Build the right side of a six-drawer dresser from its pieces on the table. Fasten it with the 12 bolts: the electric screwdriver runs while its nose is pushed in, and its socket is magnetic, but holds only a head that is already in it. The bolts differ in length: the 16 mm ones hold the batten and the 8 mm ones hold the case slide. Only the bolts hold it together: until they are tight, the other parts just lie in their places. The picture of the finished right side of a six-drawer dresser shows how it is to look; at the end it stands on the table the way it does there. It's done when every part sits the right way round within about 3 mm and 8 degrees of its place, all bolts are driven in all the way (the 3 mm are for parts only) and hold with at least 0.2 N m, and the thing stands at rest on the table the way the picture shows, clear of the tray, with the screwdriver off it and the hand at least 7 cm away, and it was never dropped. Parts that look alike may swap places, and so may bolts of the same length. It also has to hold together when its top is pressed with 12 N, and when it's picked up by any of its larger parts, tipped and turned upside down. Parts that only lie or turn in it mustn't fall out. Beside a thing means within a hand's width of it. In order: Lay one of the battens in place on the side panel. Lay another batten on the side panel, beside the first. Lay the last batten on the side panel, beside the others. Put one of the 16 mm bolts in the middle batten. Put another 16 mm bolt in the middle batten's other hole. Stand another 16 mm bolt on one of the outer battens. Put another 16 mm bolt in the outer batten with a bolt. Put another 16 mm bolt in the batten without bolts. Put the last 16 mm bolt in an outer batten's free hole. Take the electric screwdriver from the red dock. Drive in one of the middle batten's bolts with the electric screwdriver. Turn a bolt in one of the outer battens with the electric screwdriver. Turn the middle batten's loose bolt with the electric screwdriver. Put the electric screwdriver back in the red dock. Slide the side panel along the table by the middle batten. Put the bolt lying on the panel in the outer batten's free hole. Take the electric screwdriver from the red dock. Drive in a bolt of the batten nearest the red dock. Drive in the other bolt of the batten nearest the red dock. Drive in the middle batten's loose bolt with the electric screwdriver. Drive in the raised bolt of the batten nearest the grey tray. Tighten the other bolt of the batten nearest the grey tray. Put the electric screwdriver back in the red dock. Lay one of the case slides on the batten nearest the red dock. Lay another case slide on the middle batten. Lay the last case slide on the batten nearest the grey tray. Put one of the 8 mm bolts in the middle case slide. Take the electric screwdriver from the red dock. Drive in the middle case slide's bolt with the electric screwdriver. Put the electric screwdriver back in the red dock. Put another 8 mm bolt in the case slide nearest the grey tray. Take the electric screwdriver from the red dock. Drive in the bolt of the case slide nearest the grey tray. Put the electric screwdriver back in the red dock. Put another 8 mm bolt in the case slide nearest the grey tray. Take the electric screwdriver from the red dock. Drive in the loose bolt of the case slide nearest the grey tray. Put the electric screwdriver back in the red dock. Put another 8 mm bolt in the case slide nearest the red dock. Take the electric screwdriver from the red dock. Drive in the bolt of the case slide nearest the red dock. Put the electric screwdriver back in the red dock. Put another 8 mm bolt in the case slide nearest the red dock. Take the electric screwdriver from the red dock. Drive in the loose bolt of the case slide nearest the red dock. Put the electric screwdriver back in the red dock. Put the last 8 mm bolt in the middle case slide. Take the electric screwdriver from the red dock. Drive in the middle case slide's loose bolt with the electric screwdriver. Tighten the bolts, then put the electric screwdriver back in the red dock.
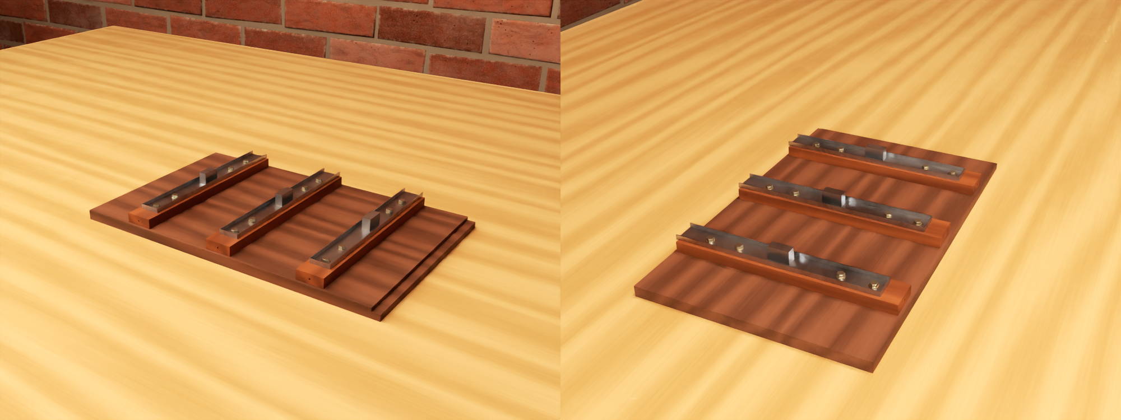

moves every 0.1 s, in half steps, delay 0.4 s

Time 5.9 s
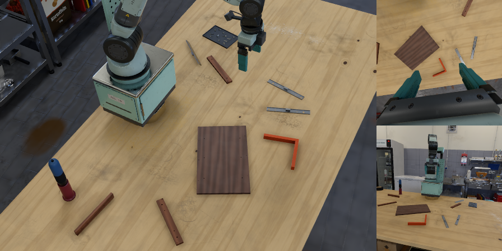C550 R536776552500600500551500586094e462687569

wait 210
R499502503500500500460
R495514518498502496460
R491528539497506493460
R488546560493510490500
R486556575492512486470
R484562584491514484500
R482564585489514485500
R479562584490514487500
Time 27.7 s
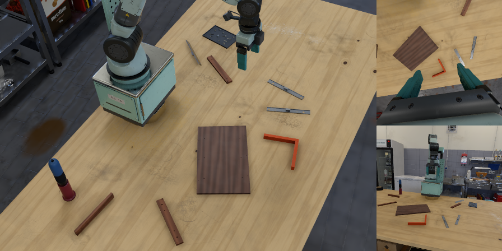C550 R535779555503600499552500585078e460686570

R478562587490512487500
R477562585489514485500
R476564586489514485500
R476562581489514485500
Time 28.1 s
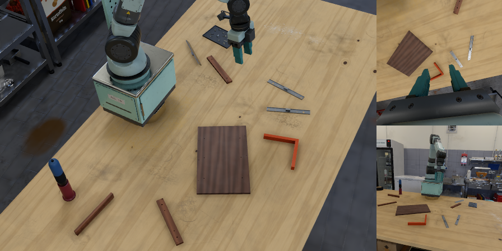C550 R532791572512599491560500580048e459685577

R476562581490514487500
R475562584490514487500
R474562582488514488500
R471562581485514487500
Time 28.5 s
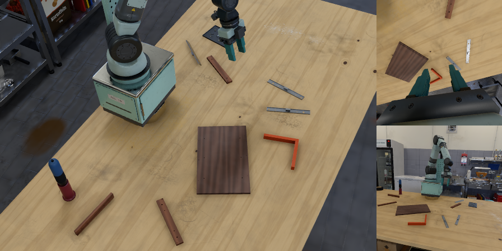C550 R527804589520596481567501574048e462687589

R470562580487514486500
R468564583488514488500
R465564582486516489500
R465562582486514489500
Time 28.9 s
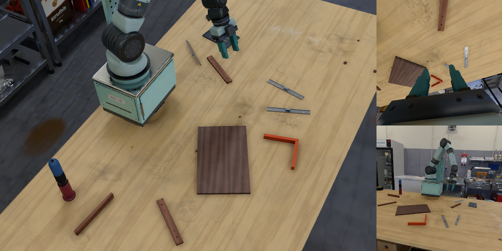C550 R522817606526592471574500567048e465694610

R465564582486514489500
R467562577487514491500
R465564578485512491500
R468556570486512493500
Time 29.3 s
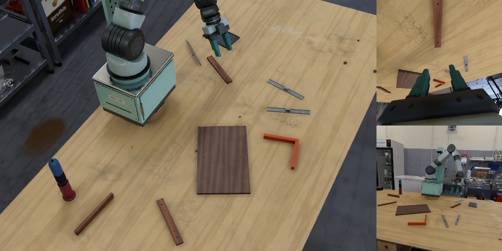C550 R516830623530587459581500559048e462708633

R471552562489510494500
R480548542493508494500
R486546528496504495500
R495538513
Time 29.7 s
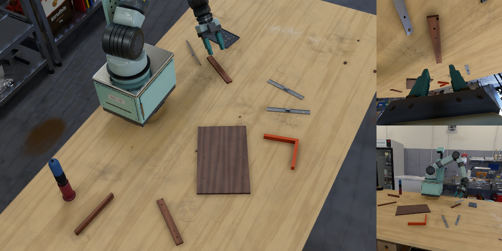C550 R509843639531579448586500551048e457725650

R498530505
R500518500500500500500
hold
hold
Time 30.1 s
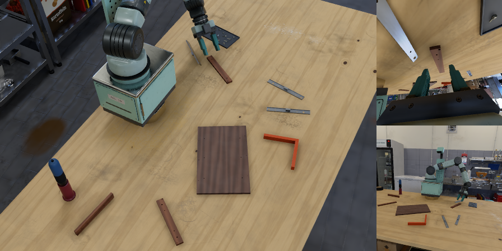C550 R505853649531575441589500546048e455739658

hold
hold
hold
hold
